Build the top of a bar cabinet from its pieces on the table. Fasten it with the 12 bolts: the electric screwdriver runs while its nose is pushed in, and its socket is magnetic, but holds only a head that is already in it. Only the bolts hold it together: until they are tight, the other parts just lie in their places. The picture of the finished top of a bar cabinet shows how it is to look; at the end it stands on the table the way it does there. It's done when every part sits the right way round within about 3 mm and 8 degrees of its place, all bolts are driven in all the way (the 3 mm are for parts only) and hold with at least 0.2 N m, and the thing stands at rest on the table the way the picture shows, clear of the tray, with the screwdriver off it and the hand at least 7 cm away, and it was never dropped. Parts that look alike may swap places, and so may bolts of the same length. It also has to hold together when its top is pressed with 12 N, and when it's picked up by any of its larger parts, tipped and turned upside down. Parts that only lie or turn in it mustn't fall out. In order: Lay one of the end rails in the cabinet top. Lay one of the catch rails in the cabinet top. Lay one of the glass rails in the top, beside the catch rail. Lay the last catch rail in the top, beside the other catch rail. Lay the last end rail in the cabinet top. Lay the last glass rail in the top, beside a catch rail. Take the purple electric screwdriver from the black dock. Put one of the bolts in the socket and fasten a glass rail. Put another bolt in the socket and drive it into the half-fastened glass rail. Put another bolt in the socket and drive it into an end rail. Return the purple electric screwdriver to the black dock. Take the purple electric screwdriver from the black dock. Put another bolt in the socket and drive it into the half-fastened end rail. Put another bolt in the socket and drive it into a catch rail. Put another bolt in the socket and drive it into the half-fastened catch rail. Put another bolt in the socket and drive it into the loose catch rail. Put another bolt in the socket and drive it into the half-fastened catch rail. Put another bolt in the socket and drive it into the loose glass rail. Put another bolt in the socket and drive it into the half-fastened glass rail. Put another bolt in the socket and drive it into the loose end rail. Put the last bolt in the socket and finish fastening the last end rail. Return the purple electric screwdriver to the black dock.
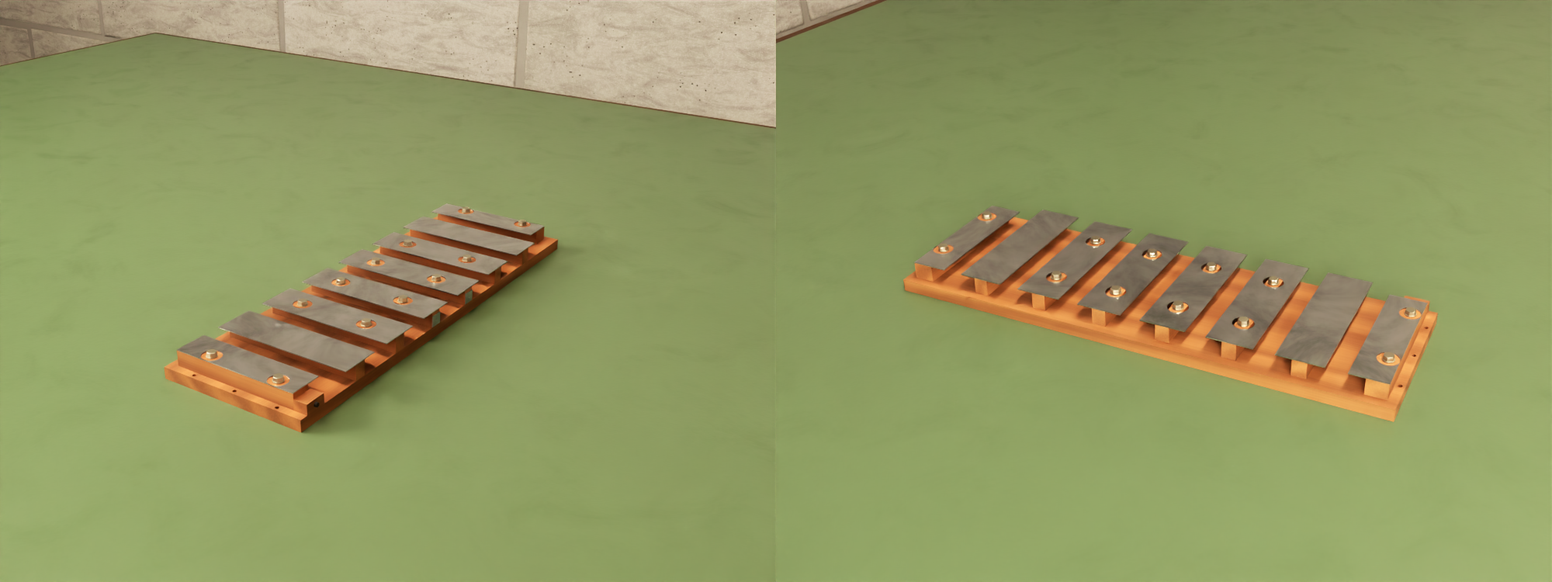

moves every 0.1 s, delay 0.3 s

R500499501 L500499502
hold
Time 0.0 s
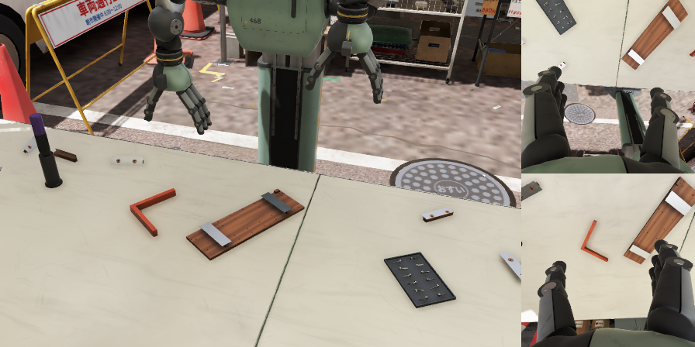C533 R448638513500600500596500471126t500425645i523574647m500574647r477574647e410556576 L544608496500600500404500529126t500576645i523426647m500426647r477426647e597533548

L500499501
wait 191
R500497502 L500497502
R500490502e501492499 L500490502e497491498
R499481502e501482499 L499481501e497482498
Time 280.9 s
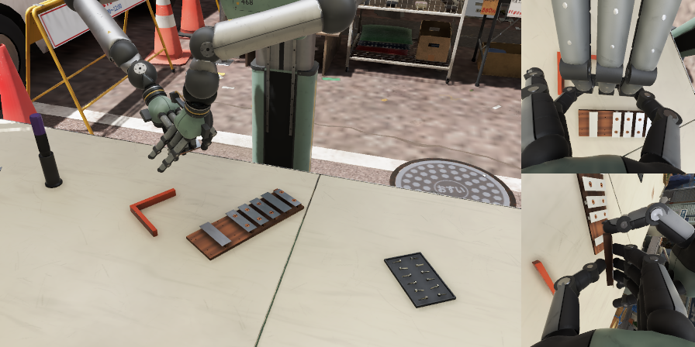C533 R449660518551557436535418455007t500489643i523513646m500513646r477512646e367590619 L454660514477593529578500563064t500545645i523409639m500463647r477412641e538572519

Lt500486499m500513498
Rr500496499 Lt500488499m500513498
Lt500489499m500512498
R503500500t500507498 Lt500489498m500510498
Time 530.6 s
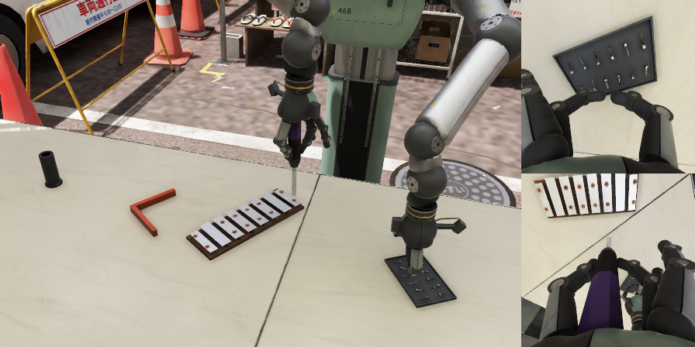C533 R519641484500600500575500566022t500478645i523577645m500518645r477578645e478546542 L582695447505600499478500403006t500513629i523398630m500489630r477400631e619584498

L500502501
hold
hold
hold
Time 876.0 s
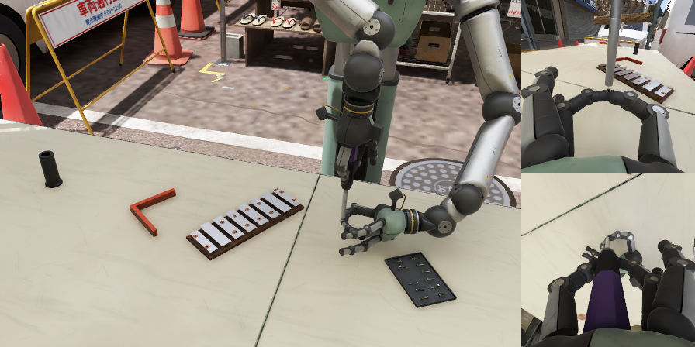C533 R548648474499600502562499578022t500479644i523577645m500518645r477578645e511548533 L547684474400500498498500600000t500508629i523422645m500494631r477422645e653638533

hold
hold
hold
hold
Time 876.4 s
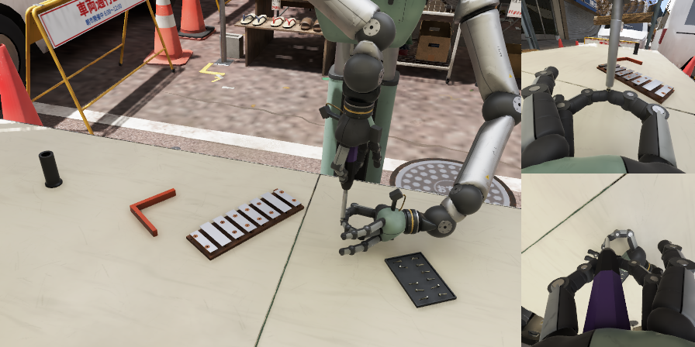C533 R548648474499600502568499573022t500479644i523577645m500518645r477578645e510548533 L547684474400500498498500600000t500508629i523422645m500494631r477422645e653638533

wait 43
R499499502
R499500502
R499501502
R499502502
R500501501
hold
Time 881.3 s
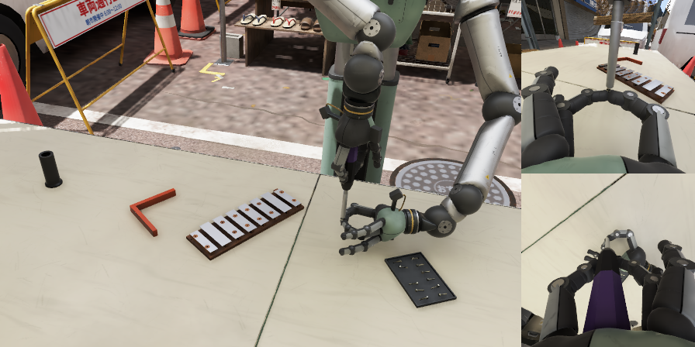C533 R548649474499600502568499573022t500479644i523577645m500518645r477578645e510548533 L547684474400500498498500600000t500508629i523422645m500494631r477422645e653638533

hold
hold
hold
R499498502
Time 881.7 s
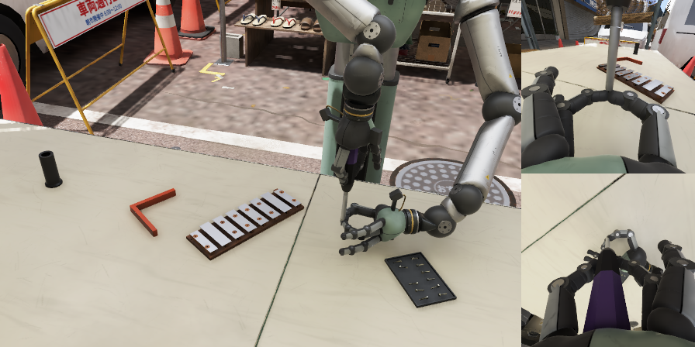C533 R548650474499600502568499573022t500479644i523577645m500518645r477578645e511549532 L547684474400500498498500600000t500508629i523422645m500494631r477422645e653638533

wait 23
R499499502
hold
hold
hold
R499497502
R499496502
R499496501
hold
hold
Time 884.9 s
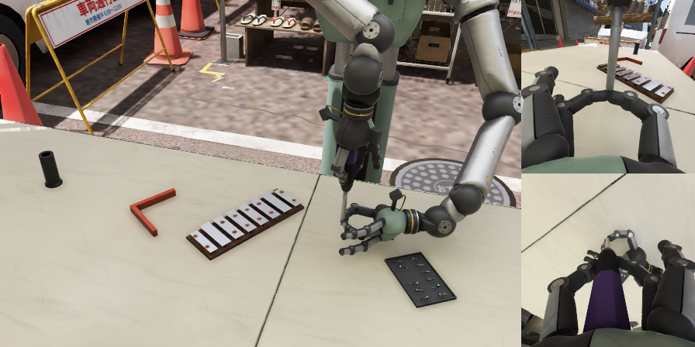C533 R548649474499600502568499573022t500479644i523577645m500518645r477578645e510549532 L547684474400500498498500600000t500508629i523422645m500494631r477422645e653638533

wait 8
R500497502499501500500
R500496502499504500500
R499496502500514500500
R499497502500523501500
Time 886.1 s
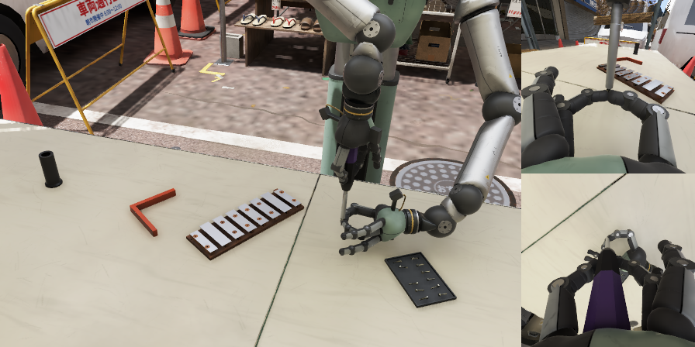C533 R548649474499600502568499573022t500479644i523577645m500518645r477578645e510549533 L547684474400500498498500600000t500508629i523422645m500494631r477422645e653638533

R499497501500524501500
R499498502500519500500
R499498502500511500500
R499498502
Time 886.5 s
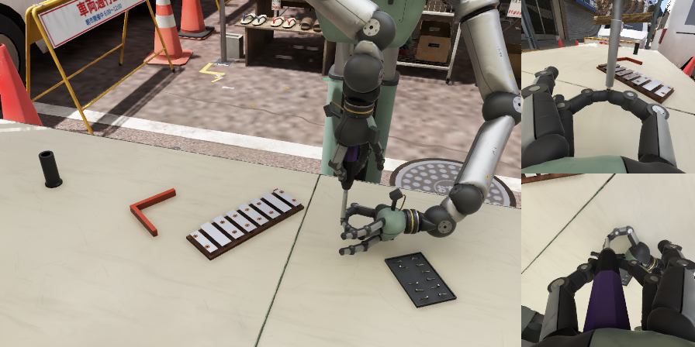C533 R548648474499600502584500555022t500479644i523577645m500518645r477578645e510551532 L547684474400500498498500600000t500508629i523422645m500494631r477422645e653638533

hold
hold
hold
hold
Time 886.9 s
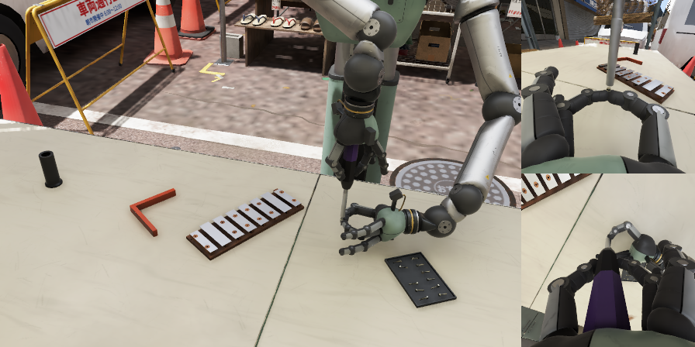C533 R548648474499600502590500543022t500479644i523577645m500518645r477578645e509551532 L547684474400500498498500600000t500508629i523422645m500494631r477422645e653638533

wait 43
R500499502
R500500502500501500500
R500502501
R500503501
R499502502
hold
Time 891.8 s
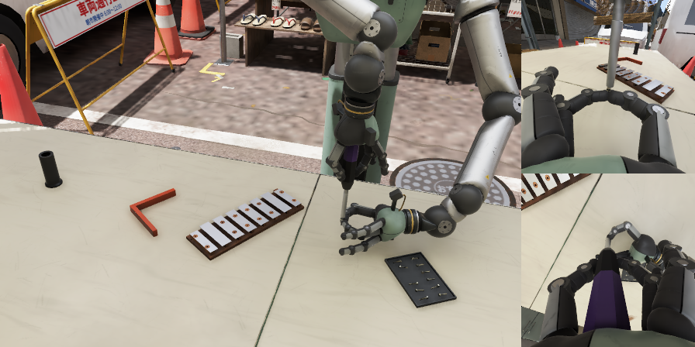C533 R548649474499600502591500542022t500479644i523577645m500518645r477578645e509552532 L547684474400500498498500600000t500508629i523422645m500494631r477422645e653638533

hold
hold
hold
hold
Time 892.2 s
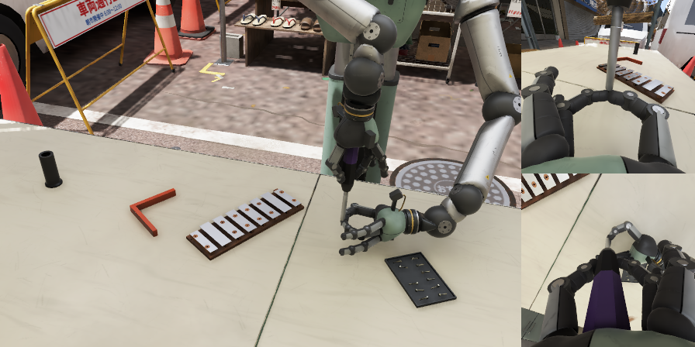C533 R548650474499600502591500542022t500479644i523577645m500518645r477578645e510553532 L547684474400500498498500600000t500508629i523422645m500494631r477422645e653638533

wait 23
R500497502
hold
hold
hold
hold
hold
hold
hold
hold
hold
hold
hold
R499497502
R499496502500501500500
R500495502500505500500
R500496502499511500500
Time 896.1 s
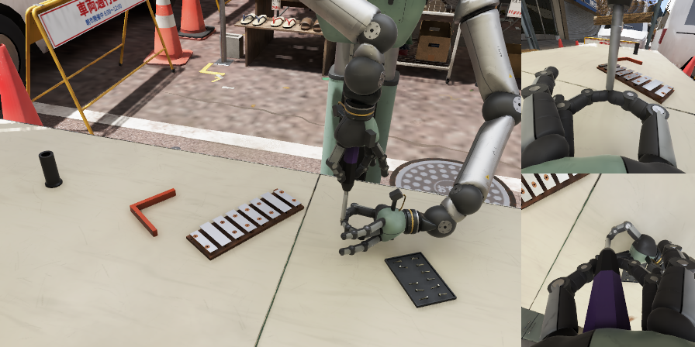C533 R548649474499600502591500542022t500479644i523577645m500518645r477578645e510552532 L547684474400500498498500600000t500508629i523422645m500494631r477422645e653638533

R499498502499514500500
R499498501500514500500
R499498501500511500500
hold
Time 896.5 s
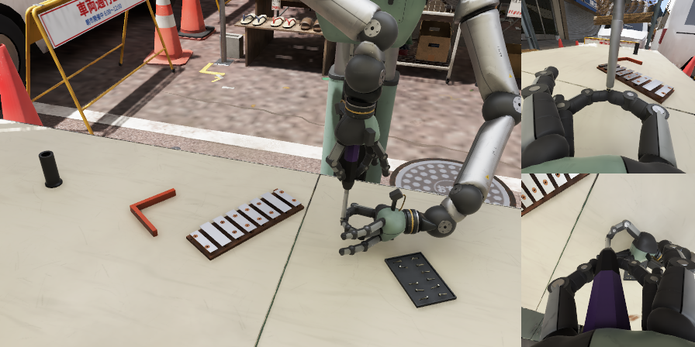C533 R549648474499600501595500532022t500479644i523577645m500518645r477578645e509553532 L547684474400500498498500600000t500508629i523422645m500494631r477422645e653638533

hold
hold
R499498502
hold
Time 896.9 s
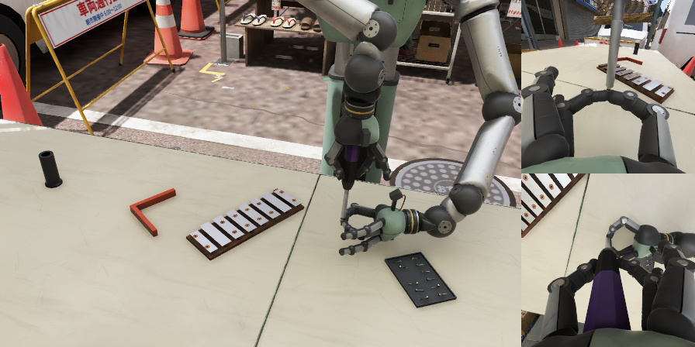C533 R548648474499600502598501519022t500479644i523577645m500518645r477578645e509554532 L547684474400500498498500600000t500508629i523422645m500494631r477422645e653638533

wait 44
R499499502
R499500502
R498501501
R498502501
R499502502
hold
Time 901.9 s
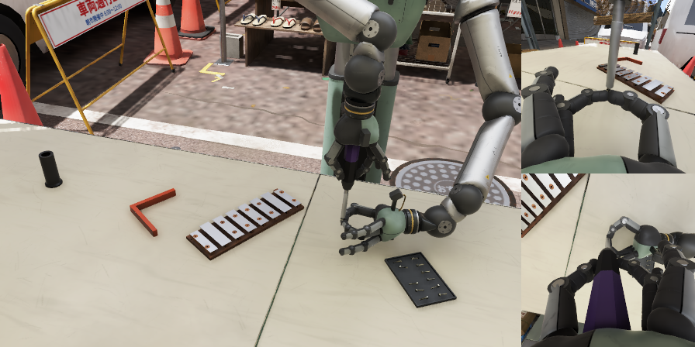C533 R548649474499600502598501520022t500479644i523577645m500518645r477578645e508554531 L547684474400500498498500600000t500508629i523422645m500494631r477422645e653638533

hold
hold
hold
hold
hold
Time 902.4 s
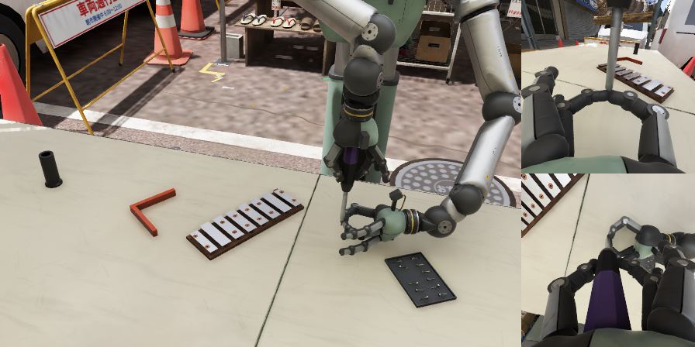C533 R548650474499600502598501520022t500479644i523577645m500518645r477578645e508555531 L547684474400500498498500600000t500508629i523422645m500494631r477422645e653638533

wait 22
R499497502
R499496502
hold
hold
hold
hold
hold
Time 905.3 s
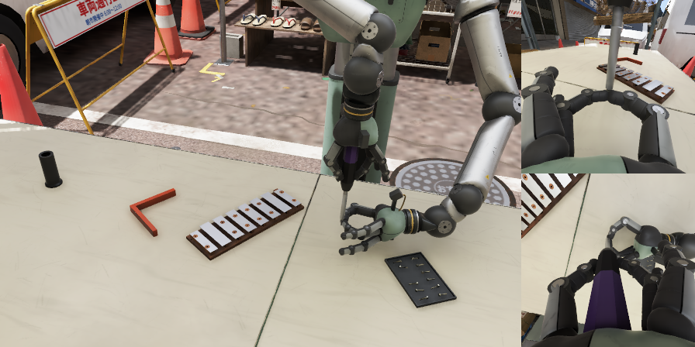C533 R548649474499600502598501520022t500479644i523577645m500518645r477578645e508554531 L547684474400500498498500600000t500508629i523422645m500494631r477422645e653638533

R500498502
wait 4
R499498502
R499497502500501500500
R499496502500504500500
R500496501500511500500
R500497501500515500500e504501499
R500498502500514500500
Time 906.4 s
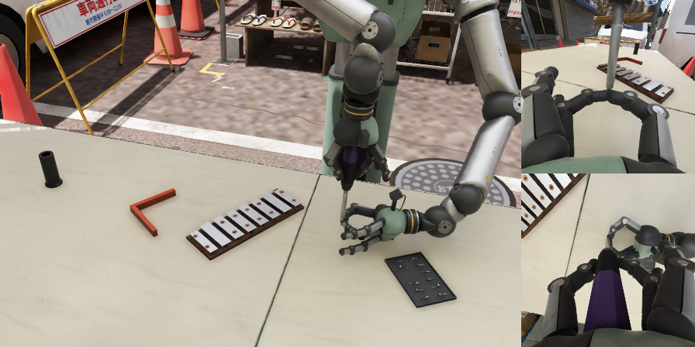C533 R548649474499600502599501517022t500479644i523577645m500518645r477578645e508554531 L547684474400500498498500600000t500508629i523422645m500494631r477422645e653638533

R499498502500510500500e503499500
R499499502500505500500
hold
hold
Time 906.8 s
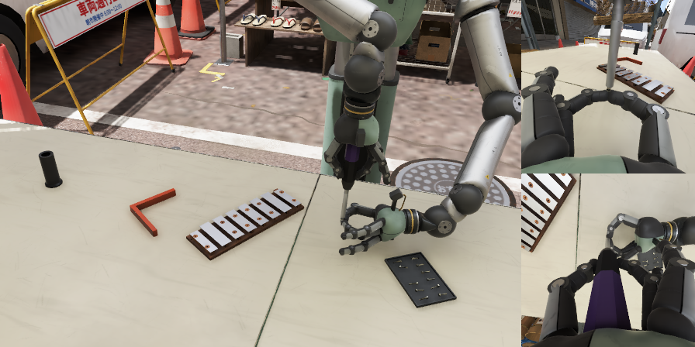C533 R548649474499600502600501497022t500479644i523577645m500518645r477578645e508554531 L547684474400500498498500600000t500508629i523422645m500494631r477422645e653637533

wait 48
R499499501
R499500501
R499502501
R499502501
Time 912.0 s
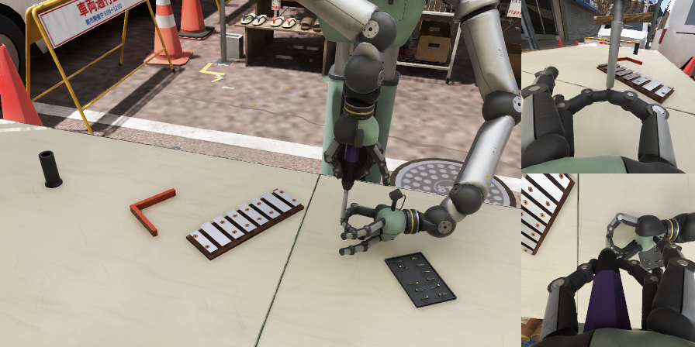C533 R548649473499600502600501496022t500479644i523577645m500518645r477578645e509554531 L547684474400500498498500600000t500508629i523422645m500494631r477422645e653637533

hold
hold
R500499503
hold
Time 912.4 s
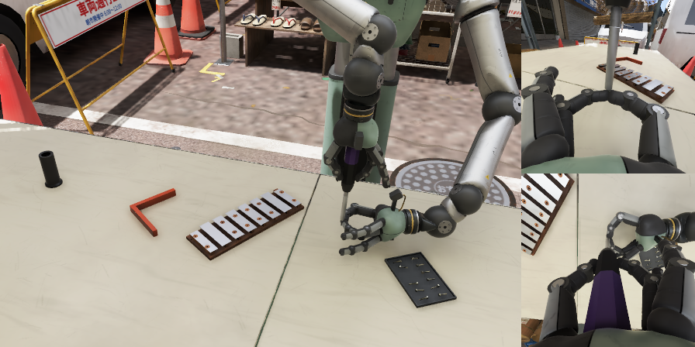C533 R548650473499600502600501496022t500479644i523577645m500518645r477578645e509555531 L547684474400500498498500600000t500508629i523422645m500494631r477422645e653637533

R499499502
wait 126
R499498502
R499497502
R497495503499499499500
R495493503498498497500
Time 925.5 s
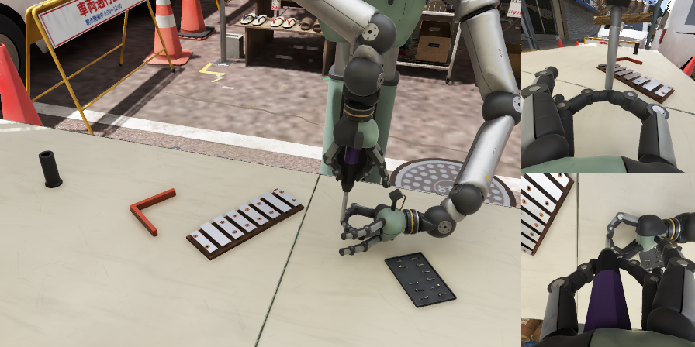C533 R548650473499600502600501496022t500479644i523577645m500518645r477578645e509555531 L547684474400500498498500600000t500508629i523422645m500494631r477422645e653637533

R492492504498496494500
R489492506497494491500
R486492506495493487500
R483493507494492485500
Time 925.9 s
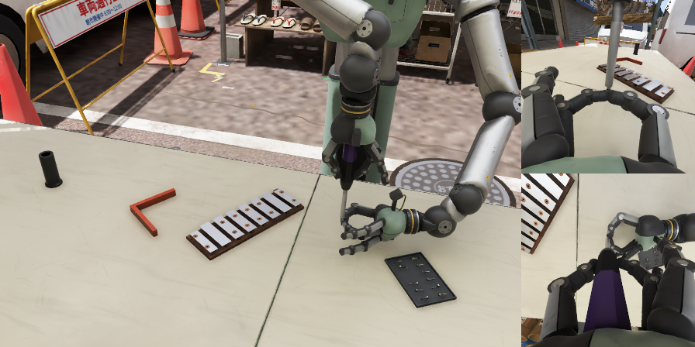C533 R547648474502600500600498499022t500479644i523577645m500518645r477578645e505554532 L547683474400500498498500600000t500508629i523422645m500494631r477422645e653637533

R483495508493490484500
R485496508493490484500
R485499506493490483500
R485500504492489483500
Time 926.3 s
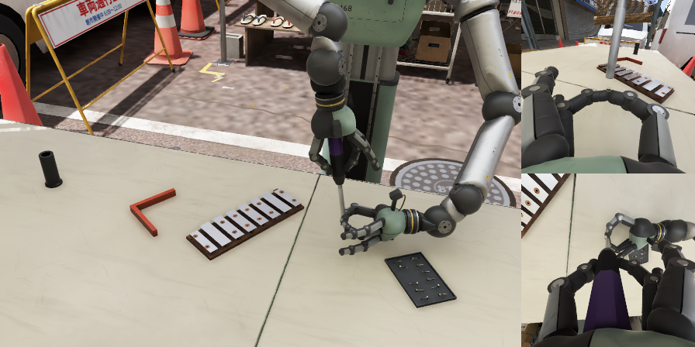C533 R540646476525597494596476514022t500479644i523577645m500518645r477578645e480555539 L547684474400500498498500600000t500508629i523422645m500494631r477422645e653637533

R485503503492489483500e469517521
R486503502493490483500
R488505502493490483500
R490506501492490483500
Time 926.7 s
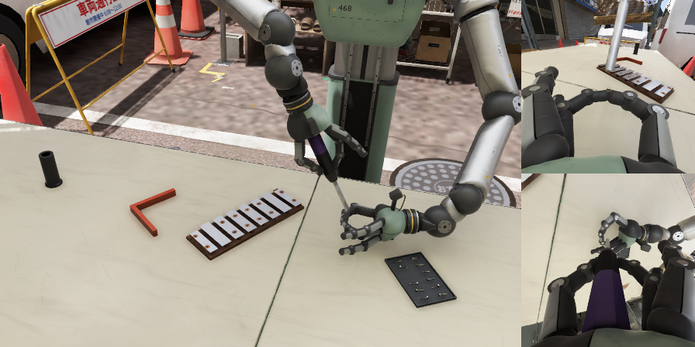C533 R534646477550586490584455532022t500479644i523577645m500518645r477578645e462562549 L547684474400500498498500600000t500508629i523422645m500494631r477422645e653638533

R491507500492490483500
R492507499493490483500
R494508498493490484500
R497510498492491485500
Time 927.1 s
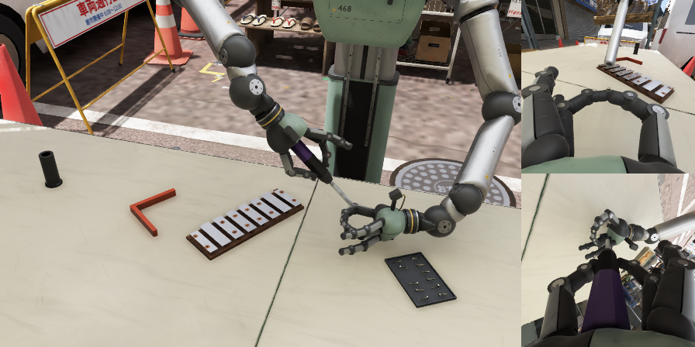C533 R530649477572569491563441549022t500479644i523577645m500518645r477578645e455571555 L547684474400500498498500600000t500508629i523422645m500494631r477422645e654638533

R498509498493492487500
R498506498495494489500
R499504498496496492500
R500503499497498494500
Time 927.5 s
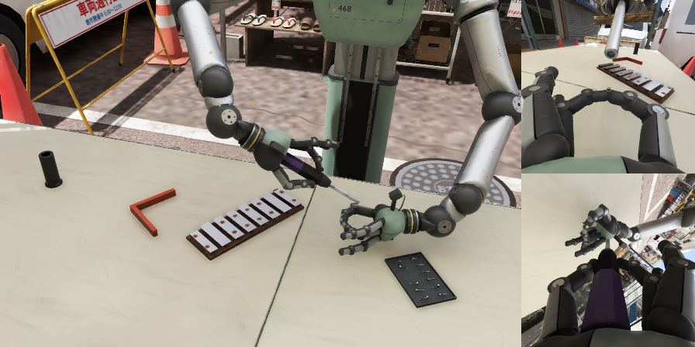C533 R528653476587550496541434563022t500479644i523577645m500518645r477578645e457581554 L547684474400500498498500600000t500508629i523422645m500494631r477422645e654638533

hold
hold
hold
hold
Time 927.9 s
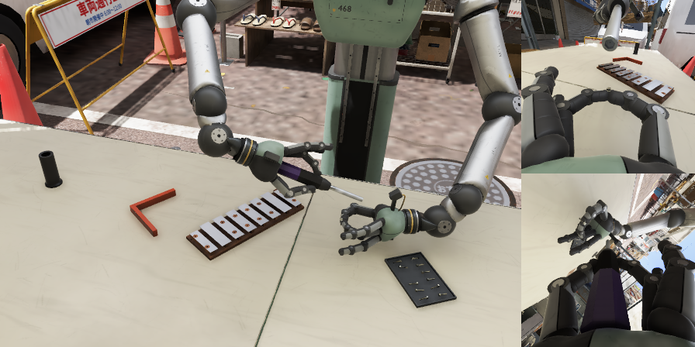C533 R528654475591541498532433568022t500479644i523577645m500518645r477578645e459586553 L547684474400500498498500600000t500508629i523422645m500494631r477422645e654638533

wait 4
R500499502500499500500
hold
R501498501
hold
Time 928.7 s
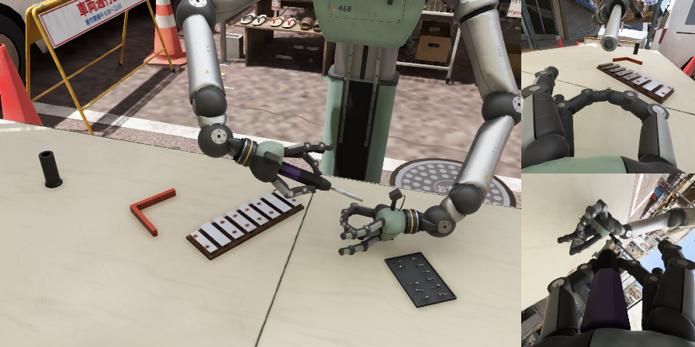C533 R528654475591541498532433568022t500479644i523577645m500518645r477578645e460586553 L547684474400500498498500600000t500508629i523422645m500494631r477422645e654638533

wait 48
Rt500524489
hold
hold
hold
hold
hold
hold
hold
hold
hold
hold
hold
hold
hold
hold
hold
hold
hold
hold
hold
hold
hold
hold
hold
hold
hold
hold
hold
hold
hold
hold
hold
R500497501499500502500
R501495501499499504500
R501493500499498506500
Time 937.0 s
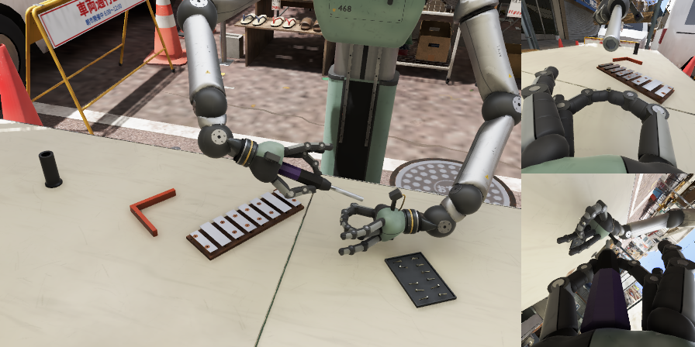C533 R528654475591541498531433568022t500479644i523577645m500518645r477578645e460586552 L547684474400500498498500600000t500508629i523422645m500494631r477422645e654638533

R502491499498497510500
R503488498498496514500
R505486497497494516500
R507486498497493518500
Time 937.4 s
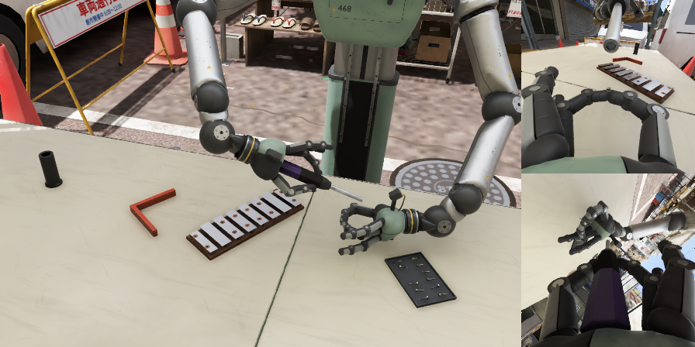C533 R528653475589546499534436569022t500479644i523577645m500518645r477578645e460583552 L547684474400500498498500600000t500508629i523422645m500494631r477422645e654638533

R508485499497494519500
R509485499497493520500
R510487500497493520500
R512489500497493520500
